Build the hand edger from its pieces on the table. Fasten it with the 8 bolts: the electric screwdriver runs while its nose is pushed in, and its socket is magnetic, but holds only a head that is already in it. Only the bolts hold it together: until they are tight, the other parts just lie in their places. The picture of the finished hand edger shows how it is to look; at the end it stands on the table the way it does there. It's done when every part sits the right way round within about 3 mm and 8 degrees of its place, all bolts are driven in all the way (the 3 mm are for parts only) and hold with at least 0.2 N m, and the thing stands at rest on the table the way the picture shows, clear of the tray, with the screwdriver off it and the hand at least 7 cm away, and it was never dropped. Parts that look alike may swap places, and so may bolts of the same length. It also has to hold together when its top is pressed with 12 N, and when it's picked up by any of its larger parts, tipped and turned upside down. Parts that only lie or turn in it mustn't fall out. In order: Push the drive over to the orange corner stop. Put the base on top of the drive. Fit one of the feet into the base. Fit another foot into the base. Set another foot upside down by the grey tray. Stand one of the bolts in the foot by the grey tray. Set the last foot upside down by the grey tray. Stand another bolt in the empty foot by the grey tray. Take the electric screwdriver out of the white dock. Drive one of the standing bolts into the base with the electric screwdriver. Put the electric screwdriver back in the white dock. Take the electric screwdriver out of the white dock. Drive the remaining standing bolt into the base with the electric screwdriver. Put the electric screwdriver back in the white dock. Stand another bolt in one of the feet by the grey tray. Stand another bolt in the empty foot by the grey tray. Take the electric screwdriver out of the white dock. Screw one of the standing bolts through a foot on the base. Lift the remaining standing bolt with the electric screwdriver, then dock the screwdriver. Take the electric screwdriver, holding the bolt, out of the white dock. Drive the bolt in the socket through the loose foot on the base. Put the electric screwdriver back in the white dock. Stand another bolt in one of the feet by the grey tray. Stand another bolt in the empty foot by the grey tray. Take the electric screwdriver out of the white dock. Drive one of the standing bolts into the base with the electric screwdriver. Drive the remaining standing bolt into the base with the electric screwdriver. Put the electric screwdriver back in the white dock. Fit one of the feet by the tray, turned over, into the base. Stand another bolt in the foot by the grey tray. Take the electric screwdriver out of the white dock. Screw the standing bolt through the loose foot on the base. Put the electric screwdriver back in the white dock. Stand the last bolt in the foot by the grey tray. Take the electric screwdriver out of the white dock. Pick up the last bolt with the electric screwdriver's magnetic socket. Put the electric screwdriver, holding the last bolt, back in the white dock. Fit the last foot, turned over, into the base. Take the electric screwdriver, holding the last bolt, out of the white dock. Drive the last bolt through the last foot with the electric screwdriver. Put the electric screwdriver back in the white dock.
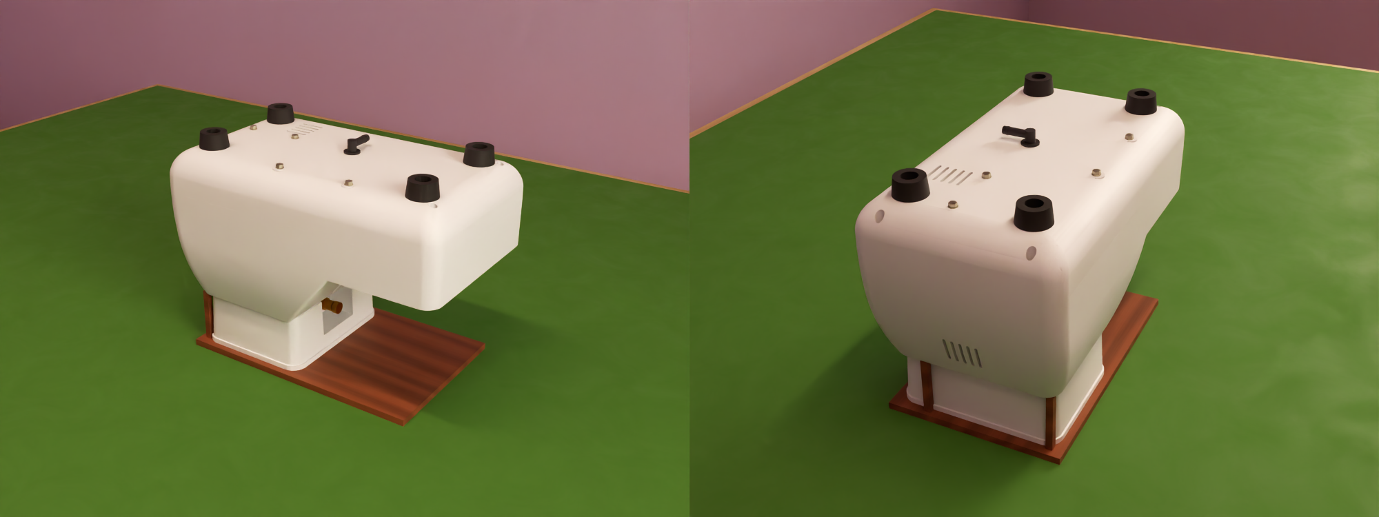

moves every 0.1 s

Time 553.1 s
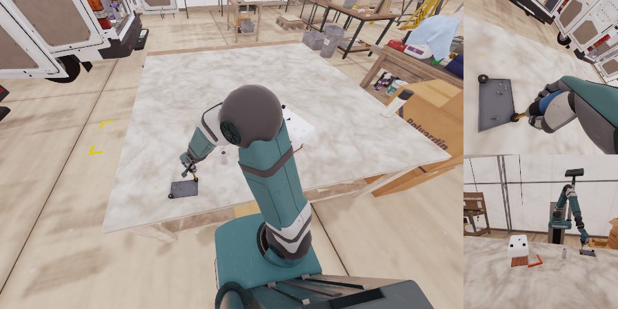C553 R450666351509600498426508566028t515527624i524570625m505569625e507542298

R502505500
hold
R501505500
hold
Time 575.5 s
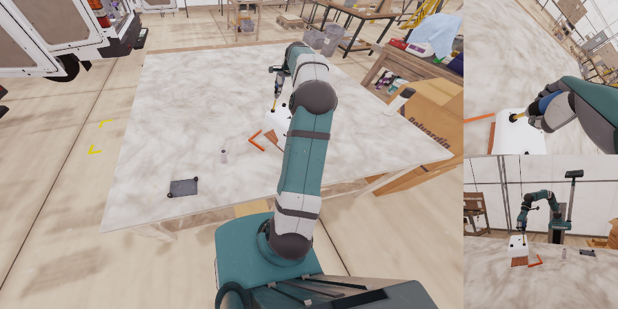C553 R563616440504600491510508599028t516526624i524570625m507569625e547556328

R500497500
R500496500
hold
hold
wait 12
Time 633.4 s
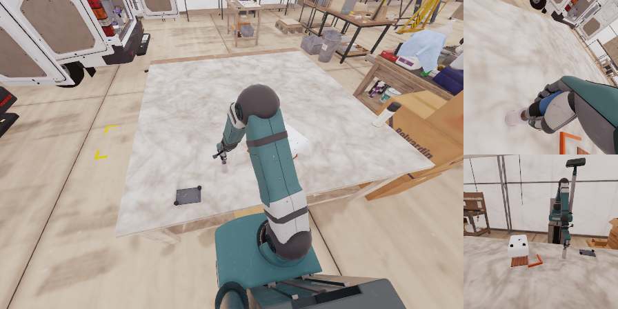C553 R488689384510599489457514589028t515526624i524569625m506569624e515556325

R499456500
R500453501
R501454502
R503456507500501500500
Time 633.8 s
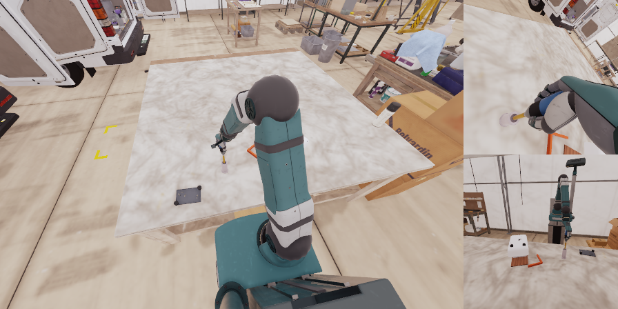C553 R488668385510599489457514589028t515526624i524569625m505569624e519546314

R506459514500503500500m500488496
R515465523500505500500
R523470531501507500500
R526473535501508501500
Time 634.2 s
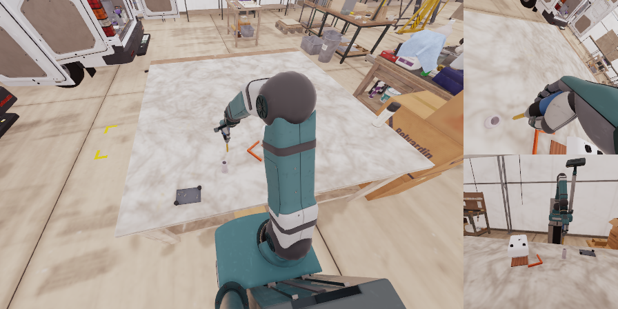C553 R495653396508599489465513593028t515526624i524568625m506569625e524542310

R527474535501508500500
R529476535501507500500
R531479535501507500500
R535482534501508500500
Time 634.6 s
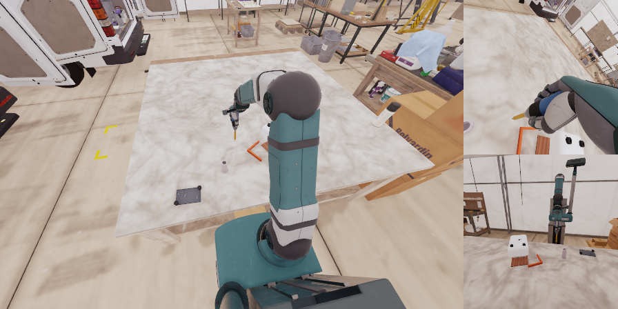C553 R507644411507599489475512596028t515526624i524568625m506569625e528544314

R538485533502508500500
R541491533502508500500
R542496533501508500500
R542497532501508500500
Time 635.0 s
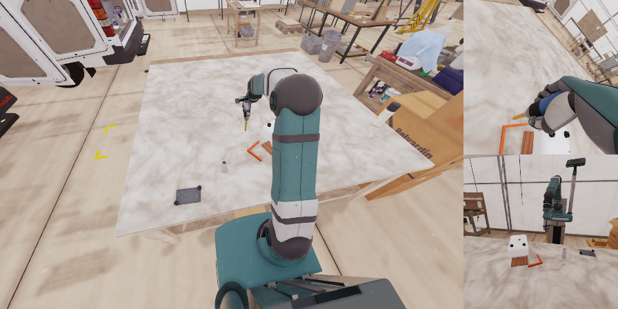C553 R524641425505599489487511599028t515526624i524568625m506569625e533549321

R541496531502508500500
R542495529502507500500
R543496528502507500500
R544497527502507500500
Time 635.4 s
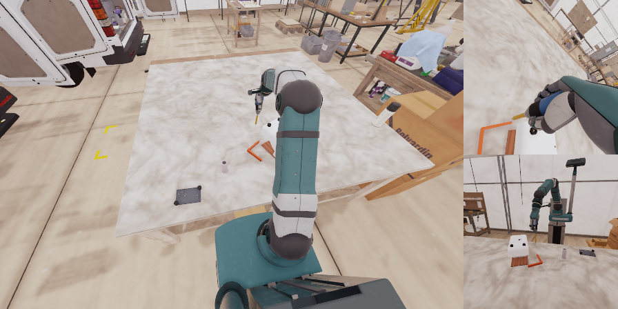C553 R542639438504599491499509600028t515526624i524568625m506569625e539556329

R544497524501507500500
R546496520501507500500
R548495518502508500500
R548496518502507500500
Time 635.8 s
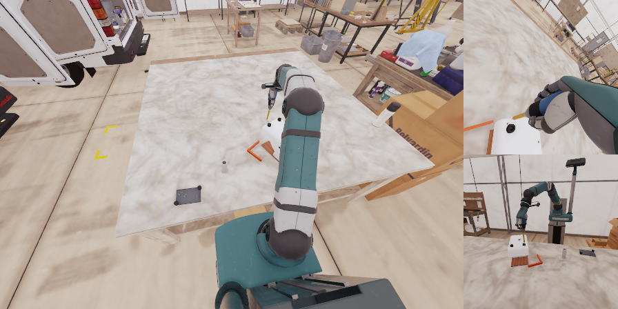C553 R561638447503600492510508599028t515526624i524568625m506569625e546565336

R547498518502507500500
R545498518501506500500
R543497517501506500500
R534497513501504499500
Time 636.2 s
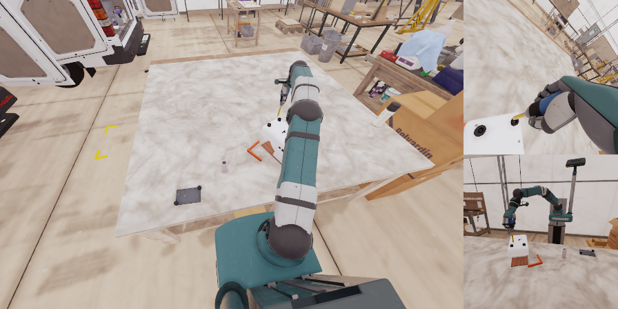C553 R580637455502600492519507598028t515526624i524568625m506569625e555578343

R524498508501503499500
R512497504
hold
hold
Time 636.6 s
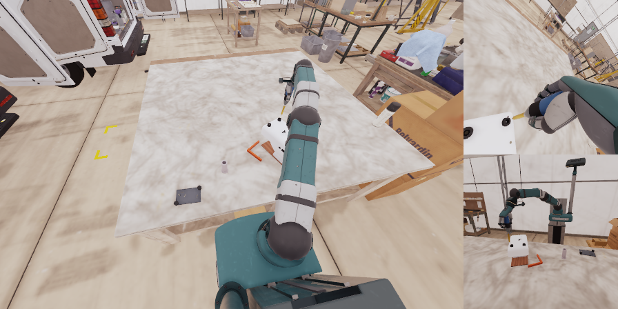C553 R584637456502600493521507598028t515526624i524568625m506569625e558586345

R500499499501500500500
hold
hold
hold
hold
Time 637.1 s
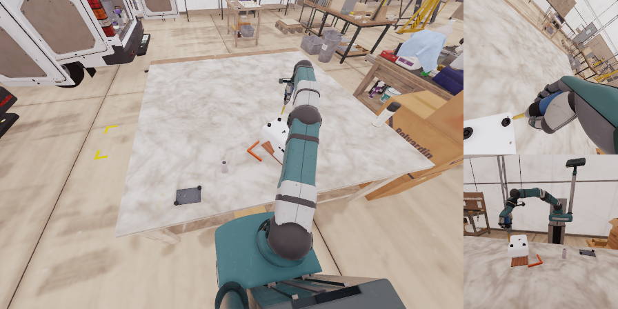C553 R584637456502600494521506598028t515526624i524568625m506569625e558585345

hold
hold
hold
hold
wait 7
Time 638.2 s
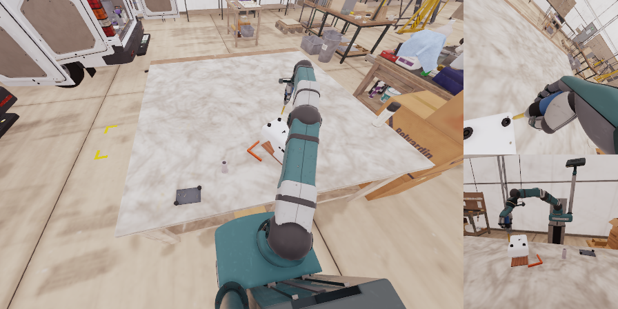C553 R584637456502600494521506598028t515526624i524568625m506569625e558585345

hold
R498502498499499499500
R494506495499497499500
R493507495499497499500
R495506495499497499500i498485495
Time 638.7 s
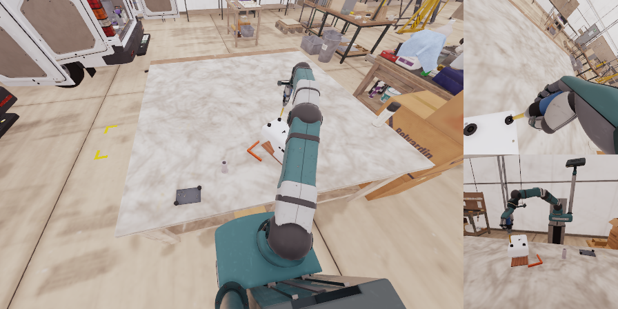C553 R582640455504600492518507598028t515526624i524568625m506569625e557582344

R497506497
R499505499
R500503499
R500500499
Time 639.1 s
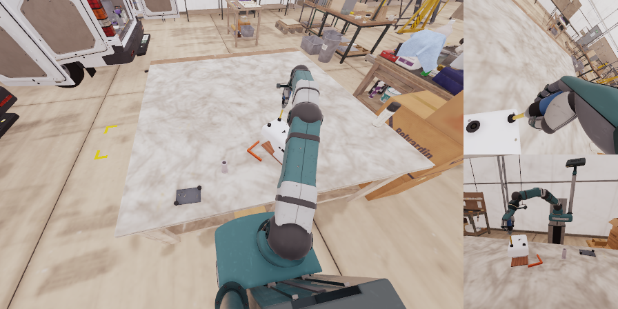C553 R582642454504600492517508598028t515526624i524568625m506568625e556581344

hold
hold
hold
hold
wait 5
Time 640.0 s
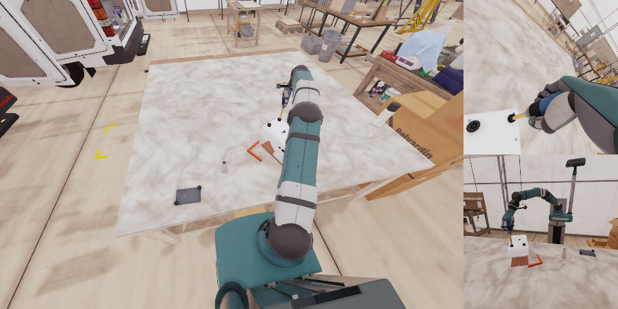C553 R582642454504600492517507598028t515526624i524568625m506568625e556581344

hold
hold
hold
hold
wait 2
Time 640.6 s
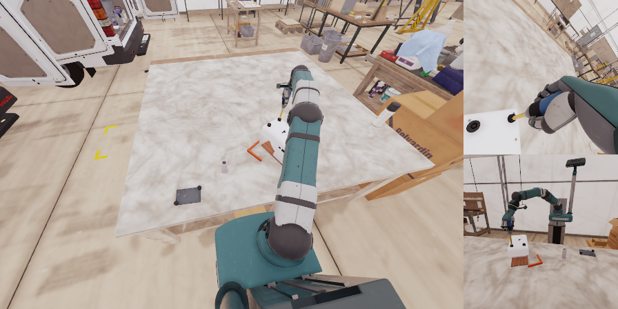C553 R582642454504600492517507598028t515526624i524568625m506568625e556581344

R500498501
Rm501489496
hold
hold
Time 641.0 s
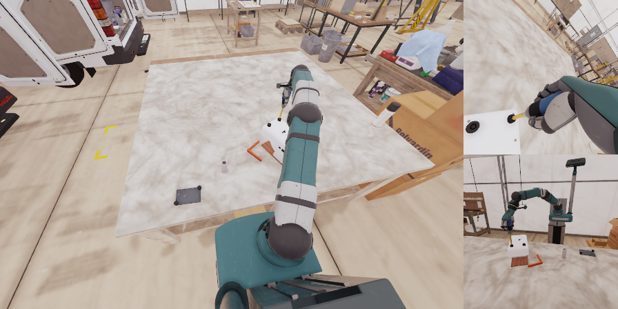C553 R582642454504600492517507598028t515526624i524568625m507569625e556582344

hold
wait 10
Rt504529490
hold
Ri497485495
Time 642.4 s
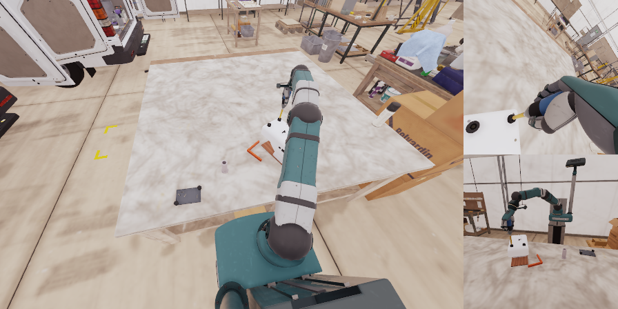C553 R582642454504600492517507598028t515526624i524568625m507569625e556582344

hold
hold
hold
hold
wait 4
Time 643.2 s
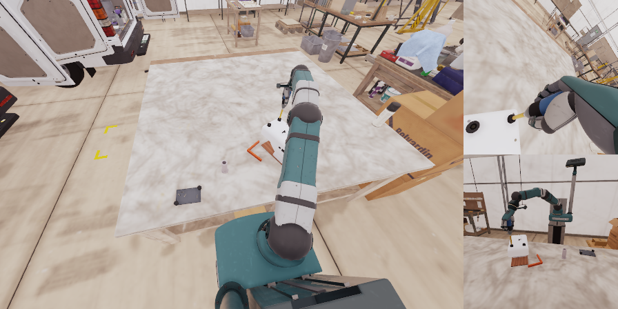C553 R582642454504600492517507598028t515526624i524568625m507569625e556582344

hold
hold
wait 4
Rt505529490
hold
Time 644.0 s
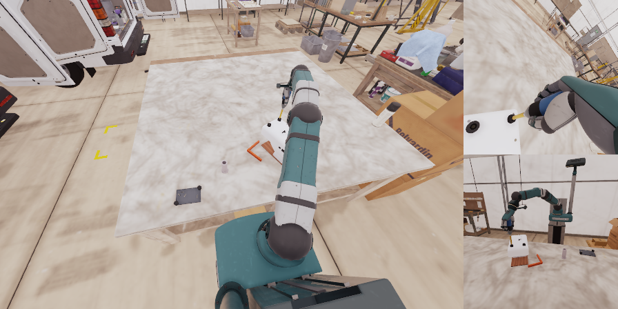C553 R582642454504600492517507598028t515526624i524568625m507569625e556582344

R500501499
R500505499t503529490
R500507500e500508500
R500507500
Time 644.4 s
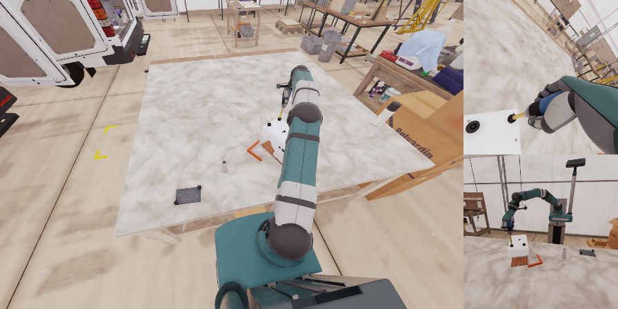C553 R582642455504600492517507598028t516526624i524568625m507568625e557582344

hold
hold
hold
hold
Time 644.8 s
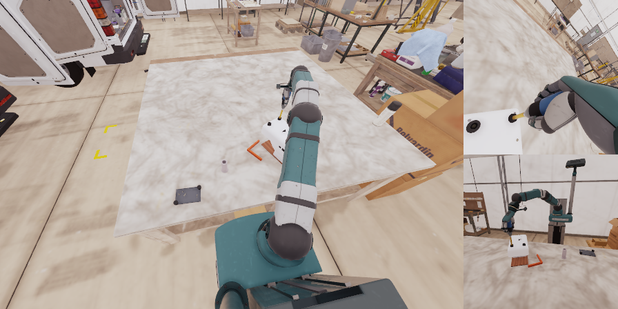C553 R582643454504600491517508598028t515526624i524568625m507569625e556582344

hold
R500498500
R500499501i498485496
R499499501
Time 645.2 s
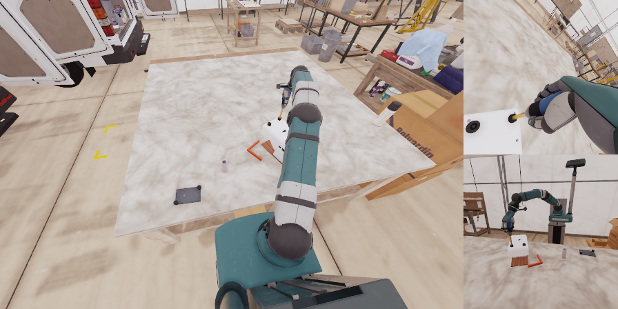C553 R582643454504600492517508598028t515526624i524568625m507569625e556582344

R498500499
hold
R499501499
R500501499
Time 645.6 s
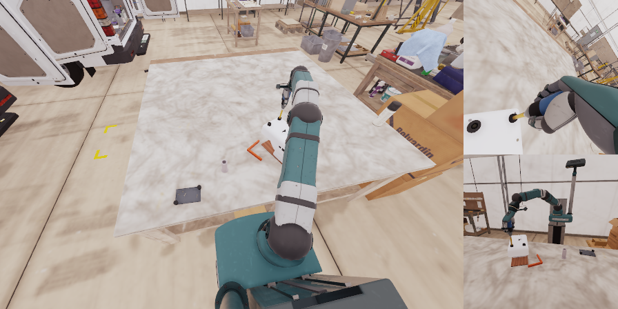C553 R582643454504600492516507598028t515526624i524568625m507569625e556581344

R500500499
R501500499
R501500500
R501500501
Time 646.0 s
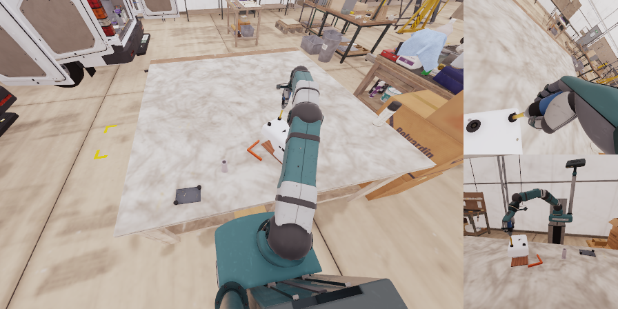C553 R582643454504600492517507598028t515526624i524568625m507569625e557581344

R501500502
R500499502t504529490
R499499501
R498499501
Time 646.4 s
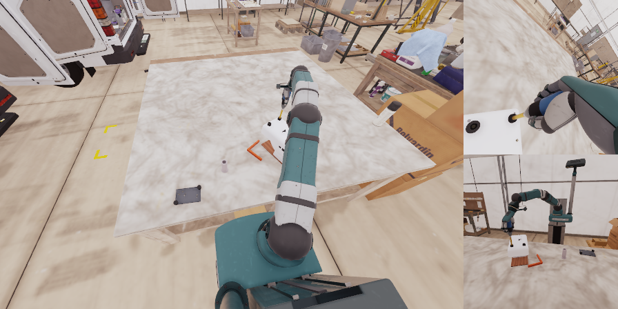C553 R582643455504600491517508598028t515526624i524568625m507569625e557583344

R497499500
R498500498
R499499497
hold
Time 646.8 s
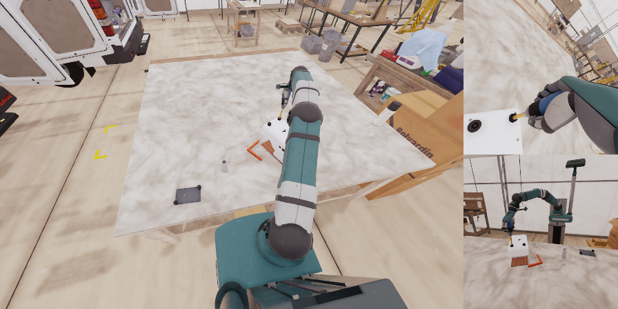C553 R581643454504600492516507598028t516526624i524568625m507569625e556581344

R501500499
R502500499i497484495
R502499500
R502499502
